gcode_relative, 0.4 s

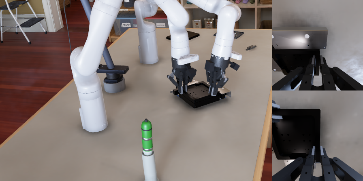R 351 -74 64, -1 1 -100, -71 -70 0, 11. L 480 -76 66, -20 -17 -96, 70 -71 -2, 12. Camera 810 -1582 851, -36 82 -44, 93 35 -12

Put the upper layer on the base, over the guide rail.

T1 G91 G1 X1.0 Y0.0 Z-3.0 A0.0 B0.0 C0.0 S0.0
T2 G91 G1 X0.4 Y0.0 Z-2.7 A0.0 B0.0 C0.0 S0.0
